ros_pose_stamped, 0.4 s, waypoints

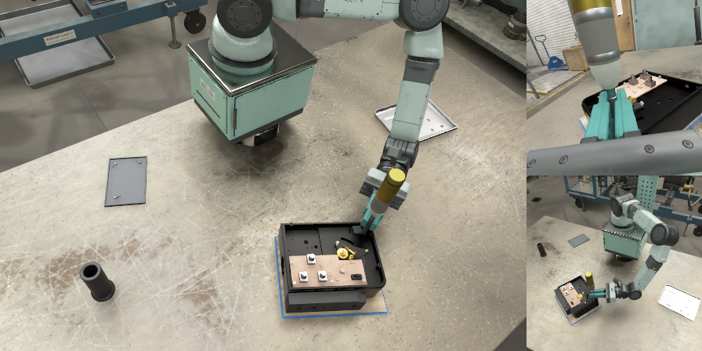R 474 -9 116, 45 -89 -4, -89 -45 0, 10. Camera 662 -489 829, -46 40 -80, 57 82 8
pose: {position: {x: 0.4740, y: -0.0087, z: 0.1158}, orientation: {x: 0.615, y: -0.378, z: 0.589, w: 0.362}}
gripper: {position: 0.0097}

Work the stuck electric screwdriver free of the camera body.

pose: {position: {x: 0.4738, y: -0.0066, z: 0.1157}, orientation: {x: 0.657, y: -0.302, z: 0.623, w: 0.298}}
gripper: {position: 0.0000}
